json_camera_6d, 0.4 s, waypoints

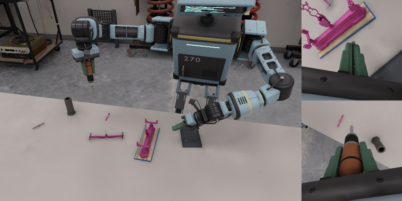R -296 -138 1107, 0 80 60, -84 32 -43, 30. L 118 134 1118, -78 40 49, 59 19 78, 2. Base. Camera 861, 0 -80 -60
{"right": {"position": [-0.296, -0.138, 1.107], "rotation": [0.542, 0.504, -0.673, -0.840, 0.324, -0.435], "gripper": 0.030}, "left": {"position": [0.118, 0.134, 1.118], "rotation": [-0.221, -0.896, 0.385, 0.592, 0.190, 0.783], "gripper": 0.002}, "base": [0.000, 0.000, 0.000]}

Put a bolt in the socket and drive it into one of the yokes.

{"right": {"position": [-0.203, -0.122, 1.073], "rotation": [0.542, 0.500, -0.676, -0.841, 0.323, -0.435], "gripper": 0.000}, "left": {"position": [0.093, 0.114, 1.112], "rotation": [-0.254, -0.937, -0.241, 0.278, -0.309, 0.910], "gripper": 0.000}, "base": [0.000, 0.000, 0.000]}
